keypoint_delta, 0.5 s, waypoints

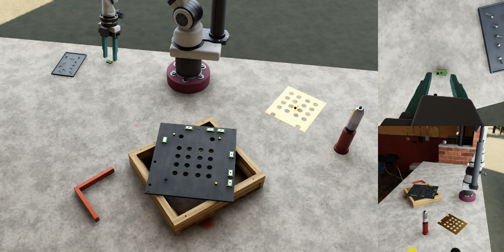R -326 941 1267, -9 98 -19, -88 1 48, 38. Camera 966, 0 73 68, 100 0 0

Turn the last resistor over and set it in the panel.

R503514503497501502497500502
